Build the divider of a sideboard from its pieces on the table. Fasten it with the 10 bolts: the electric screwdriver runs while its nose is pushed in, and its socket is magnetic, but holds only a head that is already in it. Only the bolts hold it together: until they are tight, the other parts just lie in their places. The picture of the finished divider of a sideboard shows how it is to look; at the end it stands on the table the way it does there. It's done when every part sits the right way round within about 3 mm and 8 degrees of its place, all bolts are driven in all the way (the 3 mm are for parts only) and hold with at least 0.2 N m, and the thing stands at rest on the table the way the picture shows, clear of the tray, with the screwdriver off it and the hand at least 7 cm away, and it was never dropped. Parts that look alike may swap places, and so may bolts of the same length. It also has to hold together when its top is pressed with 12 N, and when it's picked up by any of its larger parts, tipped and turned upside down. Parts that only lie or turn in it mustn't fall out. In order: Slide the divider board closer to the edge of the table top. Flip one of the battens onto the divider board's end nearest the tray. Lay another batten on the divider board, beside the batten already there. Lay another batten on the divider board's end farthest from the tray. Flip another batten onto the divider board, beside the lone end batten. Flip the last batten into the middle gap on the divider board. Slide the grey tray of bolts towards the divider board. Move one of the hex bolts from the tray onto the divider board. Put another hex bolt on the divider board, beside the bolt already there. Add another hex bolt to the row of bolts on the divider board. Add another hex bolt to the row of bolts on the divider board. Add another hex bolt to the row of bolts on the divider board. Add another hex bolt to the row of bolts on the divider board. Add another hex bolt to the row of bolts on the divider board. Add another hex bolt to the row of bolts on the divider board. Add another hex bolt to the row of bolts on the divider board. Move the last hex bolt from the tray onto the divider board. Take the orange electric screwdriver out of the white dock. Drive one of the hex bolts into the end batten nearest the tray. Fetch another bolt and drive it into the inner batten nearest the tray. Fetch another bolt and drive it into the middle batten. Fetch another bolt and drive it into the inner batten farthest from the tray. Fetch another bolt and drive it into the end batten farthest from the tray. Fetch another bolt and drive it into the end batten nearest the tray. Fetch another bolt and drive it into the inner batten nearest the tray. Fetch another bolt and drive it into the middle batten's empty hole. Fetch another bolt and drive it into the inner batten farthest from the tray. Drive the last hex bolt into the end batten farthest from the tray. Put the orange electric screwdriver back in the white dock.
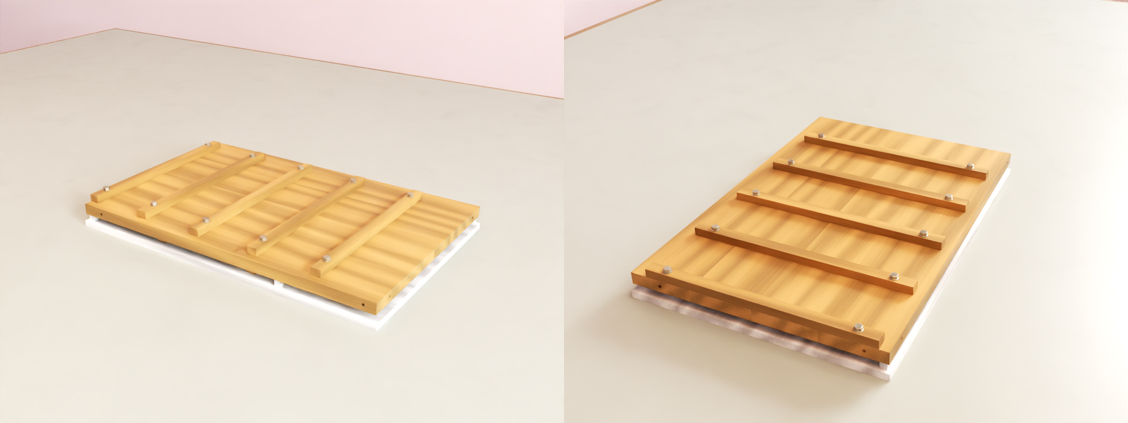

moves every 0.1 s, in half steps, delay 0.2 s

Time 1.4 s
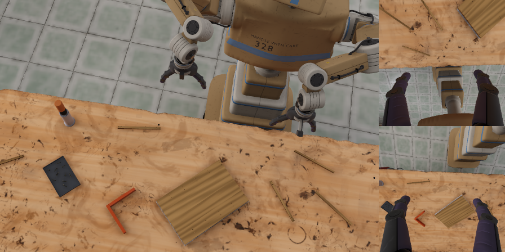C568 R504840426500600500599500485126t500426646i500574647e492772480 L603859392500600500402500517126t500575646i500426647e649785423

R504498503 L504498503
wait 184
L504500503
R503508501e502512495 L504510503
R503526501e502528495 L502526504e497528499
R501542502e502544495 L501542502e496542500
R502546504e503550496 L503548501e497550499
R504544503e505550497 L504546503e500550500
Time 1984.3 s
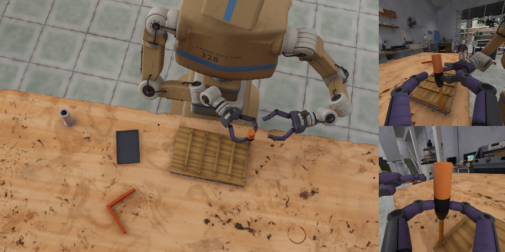C568 R572899396568506427427518434023t500480630i500519630e471912460 L587889403402501480480501598056t500537646i500464646e667905468

R484504490512500485500 L499498503
R484504490513500487500
R486502494512500487500
R491498496507500492500
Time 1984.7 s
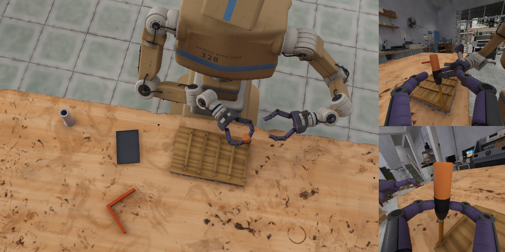C568 R569900393568505427430533437023t500480630i500519630e468911460 L588889403402501480480501598056t500537646i500464646e667905469

R496494497t500514492
R496488497
R497486499
R497488499499500498500
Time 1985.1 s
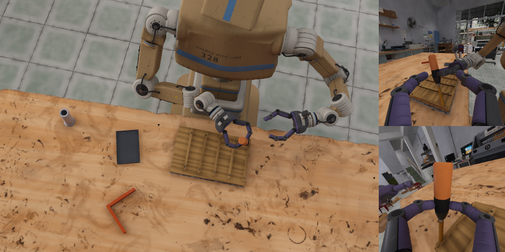C568 R567901392569506428432541439023t500480630i500519630e466911460 L588889403402501480480501598056t500537646i500464646e668905469

R498490501
R496494502
hold
hold
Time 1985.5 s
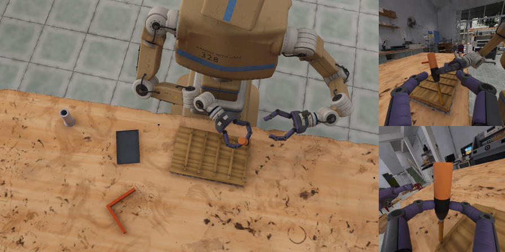C568 R567899391569505428432541439023t500480630i500519630e466910459 L588889403402501480480501598056t500537646i500464646e668905469

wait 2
R498494501i500478486
R496490502
R496484500
R494478496
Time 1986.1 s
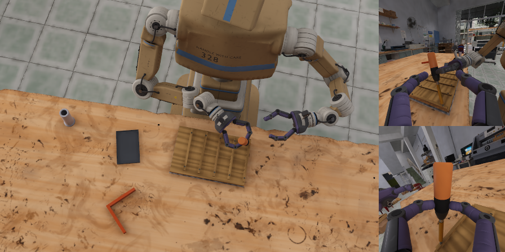C568 R567899391569505428432541439023t500480630i500519630e466910459 L588889403402501480480501598056t500537646i500464646e668905469

R492476497
R493480499
R496486500e496490488
hold
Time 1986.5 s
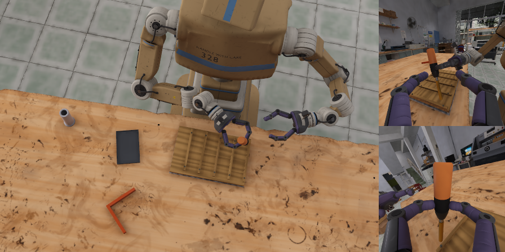C568 R565895390569505428432541439023t500480630i500519630e465909458 L588889403402501480480501598056t500537646i500464646e668905469

hold
R497496504
hold
R499496503
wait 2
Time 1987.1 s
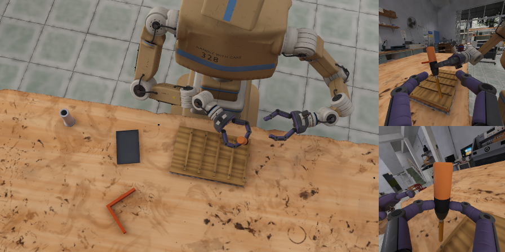C568 R565894390569505428432541439023t500480630i500519630e464908457 L588889403402501480480501598056t500537646i500464646e668905469

hold
hold
hold
hold
hold
hold
hold
hold
hold
hold
hold
hold
hold
hold
hold
hold
hold
hold
hold
hold
hold
hold
hold
hold
hold
hold
hold
hold
hold
hold
hold
hold
hold
hold
hold
hold
hold
hold
hold
hold
hold
hold
hold
hold
hold
hold
hold
hold
Ri500478487
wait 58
R496496502 L499496503497500499500
R494496501 L501496502494500496500
R489496501 L500494500487500491500
R487494500499502503500 L499494498480498488500e504494487
R484492499 L501496497476498483500
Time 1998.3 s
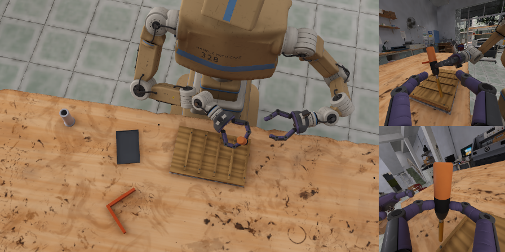C568 R565894390569505428432541439023t500480630i500519630e464908457 L588889403402502480480504598056t500537646i500464646e668905469

R484492499 L503494496470498481500
R482492500498500501500 L502494495470500480500
R481492498497502504500 L502494495469500478500
R480492497 L502494495469500478500
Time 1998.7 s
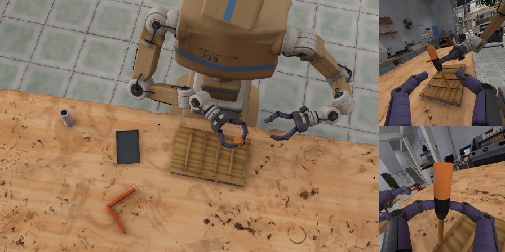C568 R561893389568506427431540439023t500480630i500519630e461907457 L589888401403510478481526595056t500537646i500464646e670902467

R483492497498502501500 L502492495470500480500
R483492497498500501500 L504492494470502480500
R484492499499500503500 L504490496470504480500
R482492500497502504500 L502490495470504480500
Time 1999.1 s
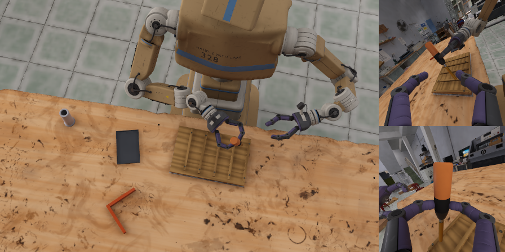C568 R558892388567506426430538439023t500480630i500519630e458906457 L589888399405520475488550586056t500537646i500464646e673898464

R480494501 L502492495470504480500
R479494504 L502494495470504480500
R481492503498500501500 L503496496471506479500
R482492500497502504500e484488495 L503496496471506479500
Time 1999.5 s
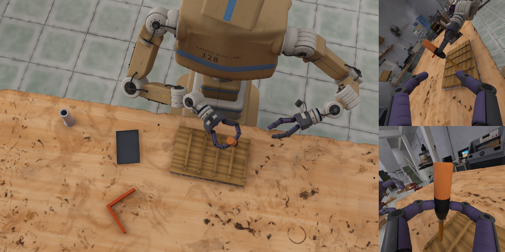C568 R554891388566506425429536440023t500480630i500519630e455905457 L591887398408528472500570572056t500537646i500464646e676894460

R484492499 L502494495471506479500
R484492499498502501500 L502494495471508479500
R484492499498502501500 L503492496470508477500
R484492499499500503500 L503492496470508477500
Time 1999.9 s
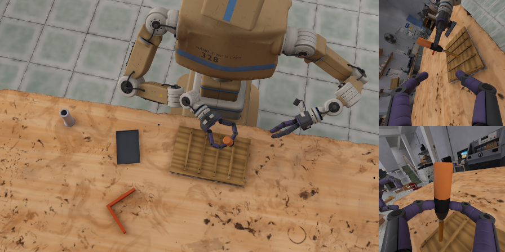C568 R550890387566507425428534440023t500480630i500519630e452903457 L591887396412536470515582555056t500537646i500464646e679889457

R483492497497500504500 L502494495473510478500
R481494498 L502494495473510478500
R479494499498502501500 L503494496473510478500
R479494499499502503500 L501494497473512478500
